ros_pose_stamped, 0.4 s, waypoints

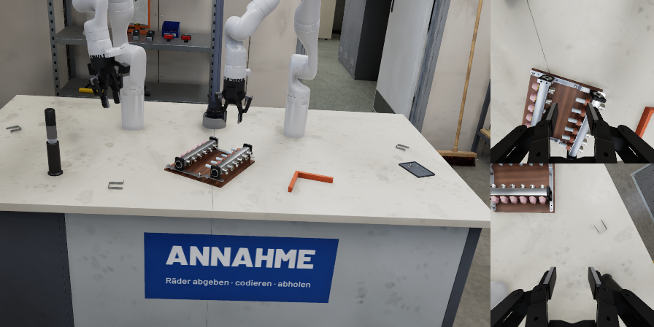R 436 -341 1002, 9 18 -98, 87 -49 -1, 49. L 309 60 917, 1 0 -100, 22 98 0, 44. Camera 2093 -18 1566, -90 7 -42, 4 100 7
right_pose: {position: {x: 0.4356, y: -0.3413, z: 1.0016}, orientation: {x: -0.860, y: -0.500, z: -0.086, w: 0.055}}
right_gripper: {position: 0.0488}
left_pose: {position: {x: 0.3090, y: 0.0598, z: 0.9167}, orientation: {x: 0.110, y: 0.994, z: 0.001, w: 0.003}}
left_gripper: {position: 0.0438}

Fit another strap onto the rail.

right_pose: {position: {x: 0.5040, y: -0.3368, z: 0.9254}, orientation: {x: -0.764, y: -0.590, z: -0.207, w: 0.161}}
left_pose: {position: {x: 0.3469, y: 0.1510, z: 0.9320}, orientation: {x: -0.111, y: 0.994, z: -0.001, w: 0.000}}
